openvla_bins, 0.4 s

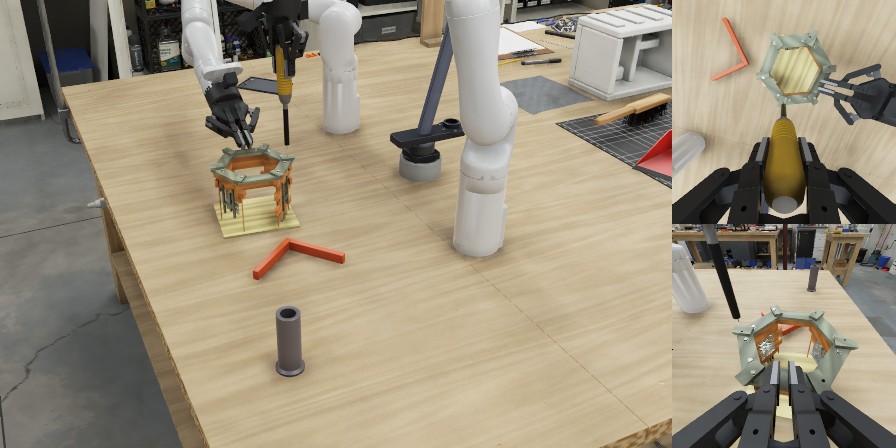R -201 -186 1631, 41 77 -49, -89 23 -38, 8. L -104 -318 1492, 0 86 52, -66 -39 64, 30. Camera 827, 0 -86 -51

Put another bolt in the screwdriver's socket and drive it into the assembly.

128 128 128 128 128 128 27 128 132 131 128 128 128 0
